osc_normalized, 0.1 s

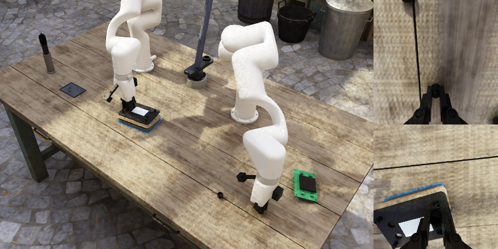R 417 -67 843, 0 0 -100, -10 -100 0, 21. L 482 670 797, 0 0 -100, -100 0 0, 13. Camera 1283 988 1878, -59 -48 -65, -63 77 0

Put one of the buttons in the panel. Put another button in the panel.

[0.000, 0.000, -0.006, 0.000, 0.000, 0.000, 0.77, 0.000, 0.000, 0.000, 0.000, 0.000, 0.000, 0.82]
